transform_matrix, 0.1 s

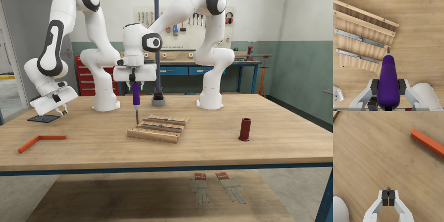R 382 -484 849, 12 47 -88, 57 -75 -32, 2. L 408 -107 977, -1 0 -100, -1 -100 0, 33. Camera 1343 5 1186, -94 4 -33, 4 100 0
right matrix: 0.812 0.571 0.122 0.382 0.460 -0.754 0.468 -0.484 0.359 -0.324 -0.875 0.849; gripper: 0.002
left matrix: 1.000 -0.009 -0.006 0.408 -0.009 -1.000 -0.004 -0.107 -0.006 0.004 -1.000 0.977; gripper: 0.033

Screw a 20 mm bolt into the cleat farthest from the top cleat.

right matrix: 0.719 0.683 0.129 0.398 0.529 -0.657 0.537 -0.448 0.452 -0.318 -0.834 0.855; gripper: 0.000
left matrix: 1.000 -0.008 -0.001 0.408 -0.008 -1.000 -0.009 -0.106 -0.001 0.009 -1.000 0.973; gripper: 0.000
